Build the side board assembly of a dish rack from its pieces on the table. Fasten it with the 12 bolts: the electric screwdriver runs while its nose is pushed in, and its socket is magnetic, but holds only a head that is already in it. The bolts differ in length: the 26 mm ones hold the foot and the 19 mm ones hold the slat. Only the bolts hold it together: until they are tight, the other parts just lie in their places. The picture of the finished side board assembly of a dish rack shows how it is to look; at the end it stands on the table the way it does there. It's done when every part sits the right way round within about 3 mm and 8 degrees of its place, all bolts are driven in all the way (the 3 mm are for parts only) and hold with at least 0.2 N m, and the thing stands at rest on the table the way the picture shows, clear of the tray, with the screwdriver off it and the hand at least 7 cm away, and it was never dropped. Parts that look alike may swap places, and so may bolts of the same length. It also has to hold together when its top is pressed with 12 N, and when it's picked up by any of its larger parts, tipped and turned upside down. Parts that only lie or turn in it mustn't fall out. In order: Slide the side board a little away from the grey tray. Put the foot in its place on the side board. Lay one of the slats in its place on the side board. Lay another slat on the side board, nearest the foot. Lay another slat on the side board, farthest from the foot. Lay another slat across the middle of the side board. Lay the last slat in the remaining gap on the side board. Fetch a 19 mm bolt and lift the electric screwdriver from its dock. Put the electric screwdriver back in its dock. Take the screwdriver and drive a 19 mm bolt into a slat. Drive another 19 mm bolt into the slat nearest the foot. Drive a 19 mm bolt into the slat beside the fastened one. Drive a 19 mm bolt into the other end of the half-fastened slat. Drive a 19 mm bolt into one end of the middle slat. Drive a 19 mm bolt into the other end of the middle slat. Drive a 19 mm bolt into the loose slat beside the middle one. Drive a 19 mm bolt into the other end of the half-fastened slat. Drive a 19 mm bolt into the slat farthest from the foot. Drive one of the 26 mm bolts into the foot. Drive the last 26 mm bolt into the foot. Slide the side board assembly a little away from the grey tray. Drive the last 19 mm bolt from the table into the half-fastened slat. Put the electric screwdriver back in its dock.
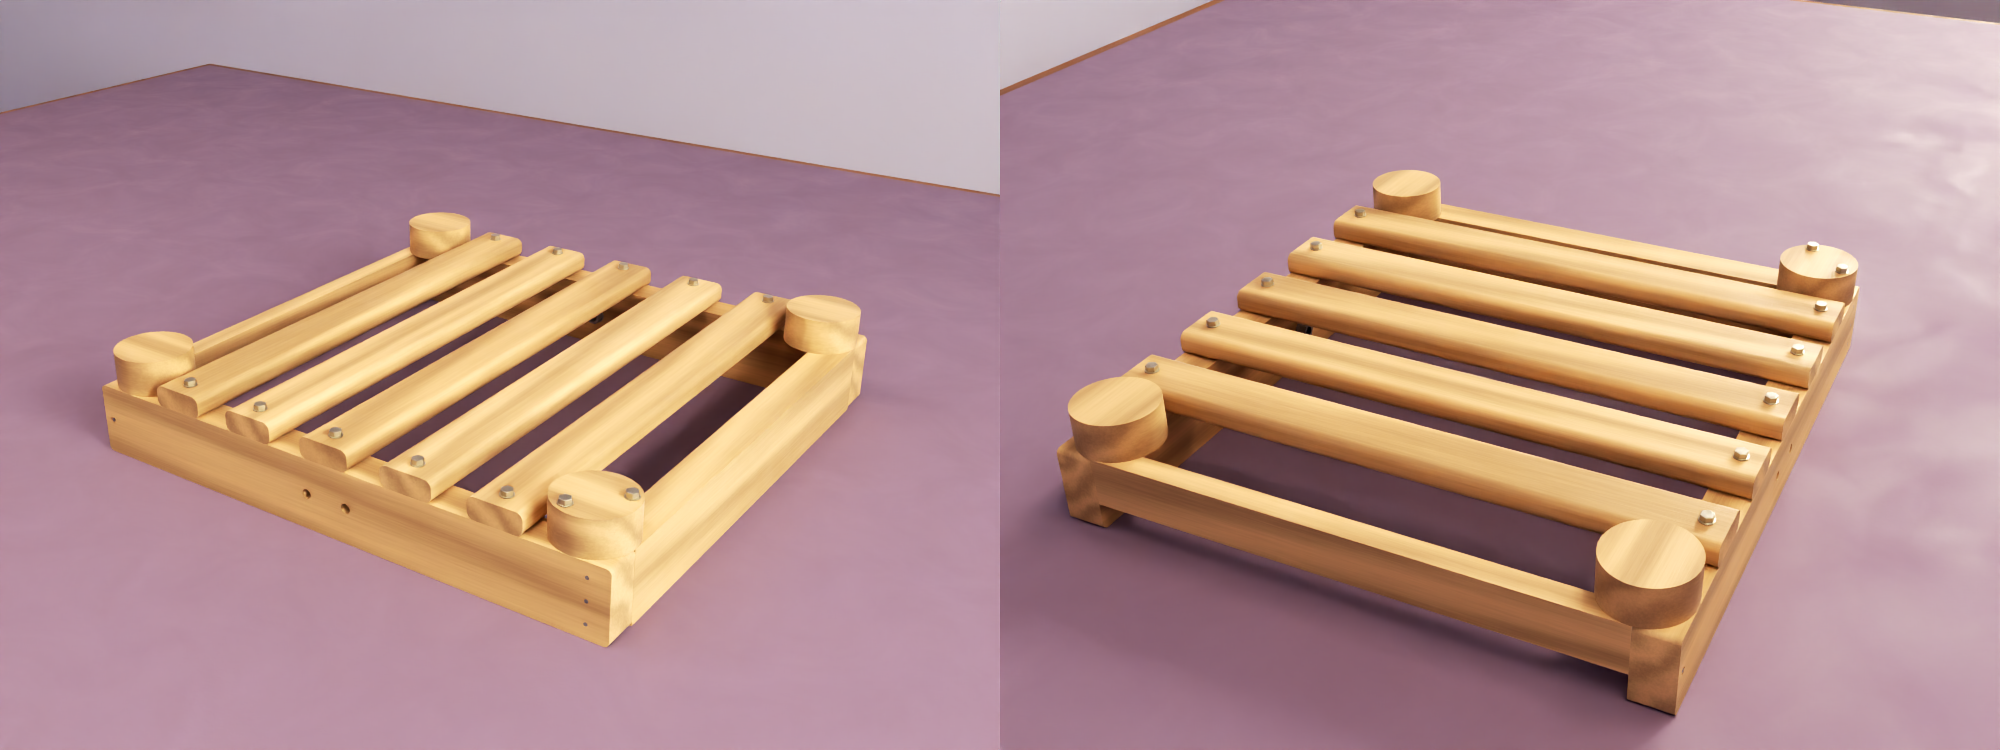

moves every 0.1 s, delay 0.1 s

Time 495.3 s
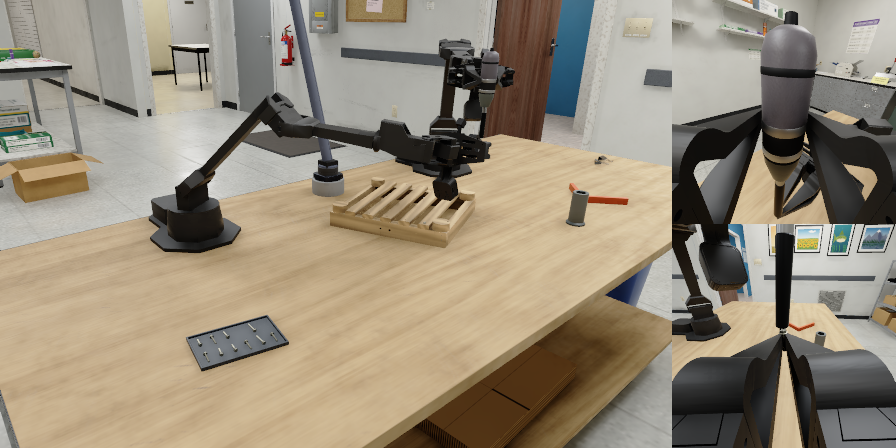C523 R583574540571513569570493429002 L584538537493501400400500507035

L500496498499500501500
L500495498498500499500
L500494498
L500493499497500502500
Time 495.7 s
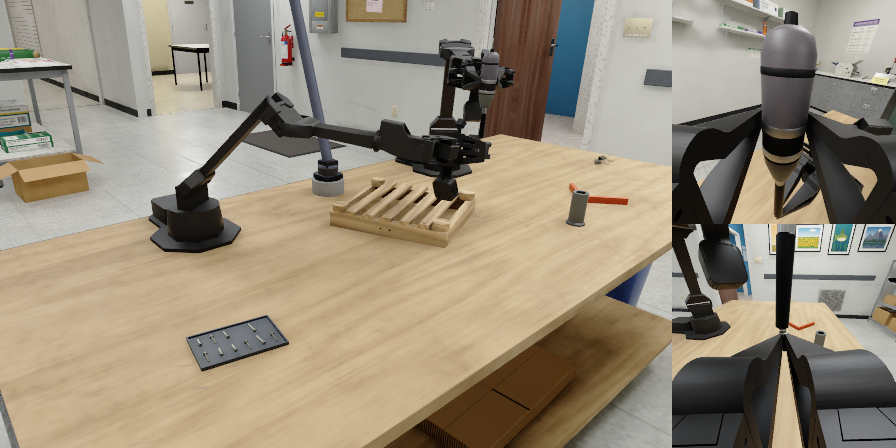C523 R583574540571514569570493429002 L584538536493501400400499507035

L500493499
L500493499498500500500
L500493500498500499500
L500493500498500501500
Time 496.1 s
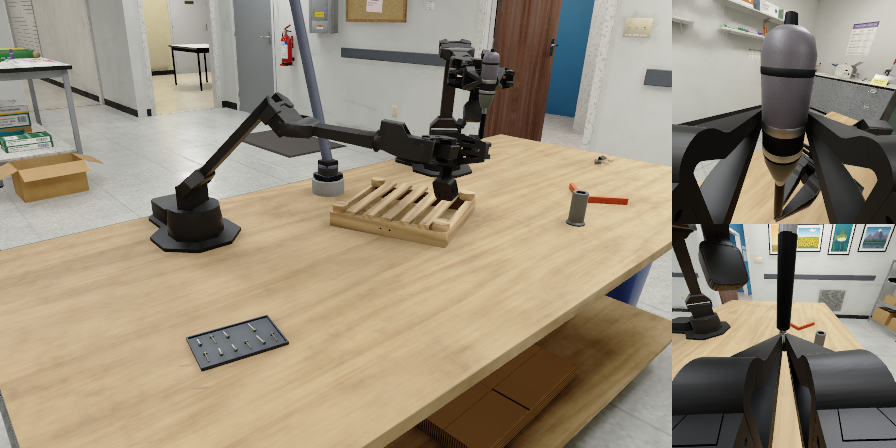C523 R583574540571514569570493429002 L584538536493500400400498507035

R495463502 L500493500498500502500
R494456502501500492500 L500494499498500501500
R494452502 L500495499499500500500
L500495499499500499500
hold
R494452502500500491500
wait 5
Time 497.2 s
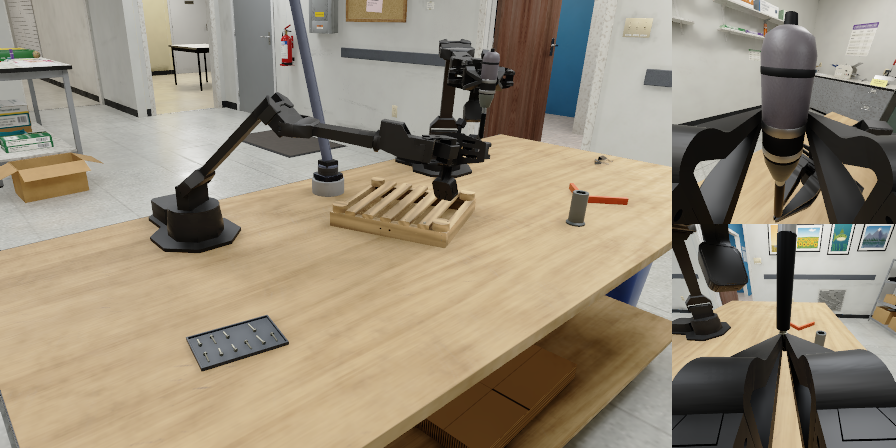C523 R583574540571513569570494429002 L584538536493500400400498507035

hold
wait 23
L501491501
L501482503501500498500
L501477504
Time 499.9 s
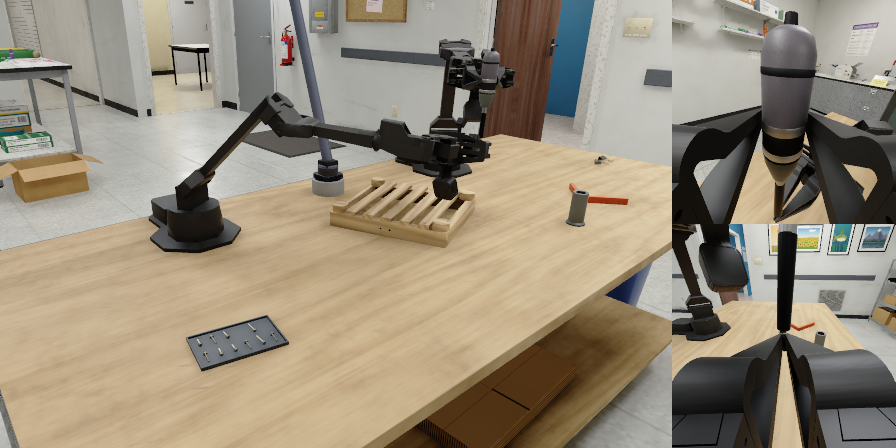C523 R583574541571513569570494429002 L584538536493500400400498507035

L501476504500500498500
L501477505
hold
hold
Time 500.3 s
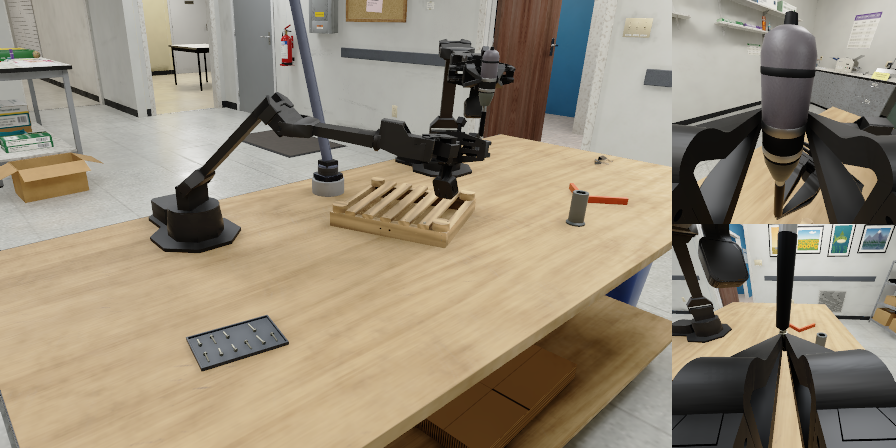C523 R583573541571512570570494429002 L584537536492505400400500508035

hold
hold
R493456500
hold
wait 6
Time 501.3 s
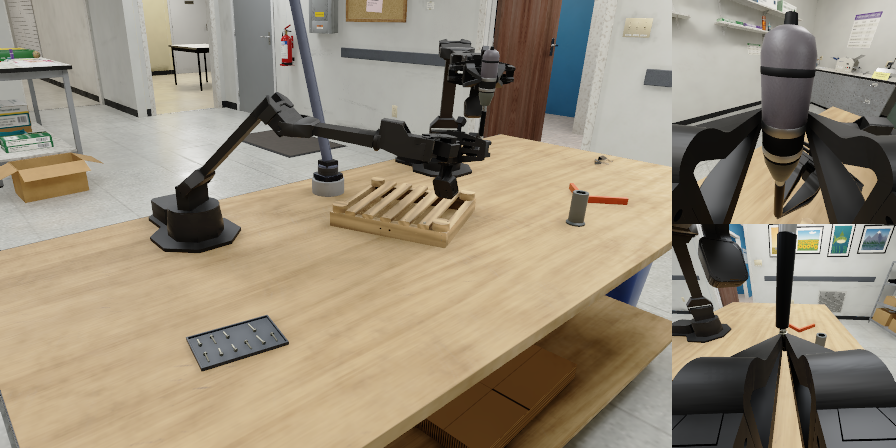C523 R583573541571512570570494429002 L584537536492504400400500508035

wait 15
R494458500 L501482504
R495463501499500493500 L501488502498500500500
R496466501 L500494500499500500500
R496467501 L500497499
R496467501500500494500 L500498498500500499500
R496467501500500494500 L500497498499500498500
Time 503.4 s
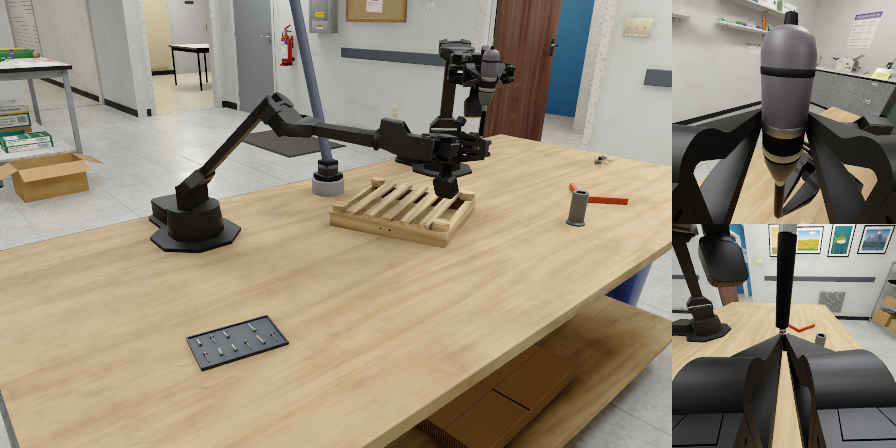C523 R583573541571513569570493429002 L584537536492505400400500508035

L500496498498500498500
L500495498498500500500
L500495498498500502500
L500495498498500500500
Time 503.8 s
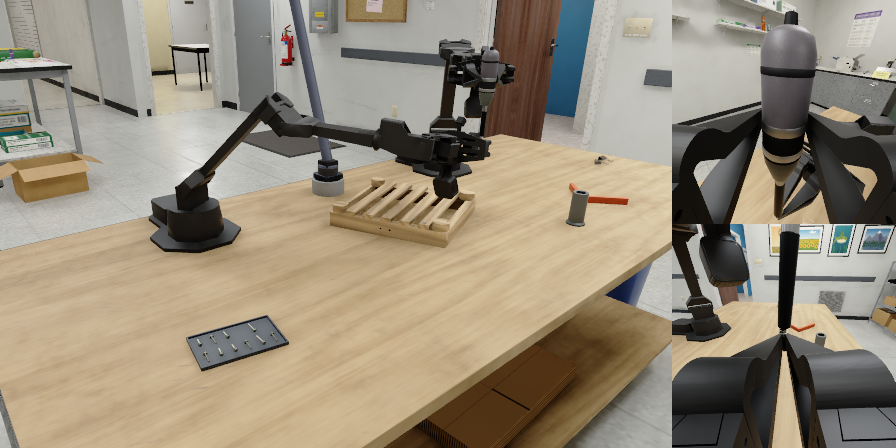C523 R583573541571513569570493429002 L583537535492504400400501508035

L500494498498500499500
L500494498498500501500
R496464502 L500495499499500502500
R494457502501500492500 L500496499499500501500
R493452503501500491500 L500497499499500500500
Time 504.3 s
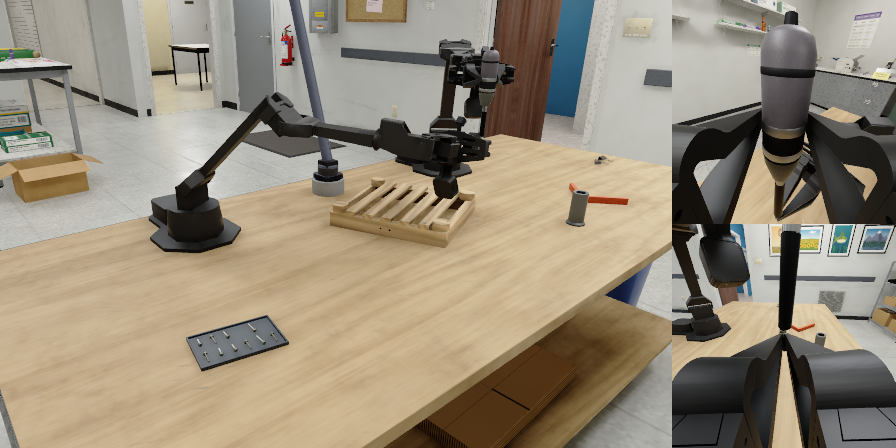C523 R583573541571513569570493429002 L583537535492504400400500508035

R493451503
hold
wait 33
L500496500
L500488502500500499500
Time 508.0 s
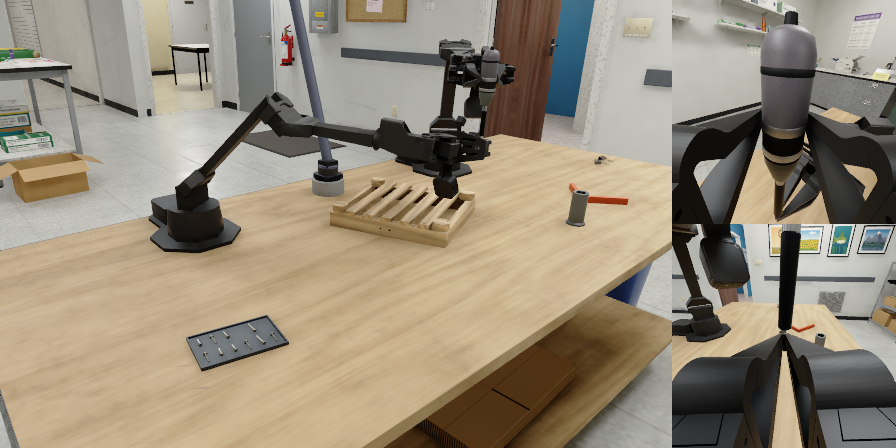C523 R583573541571512569570493429002 L583537535492504400400500508035

L501479504
L500478505
L500479505499500500500
hold
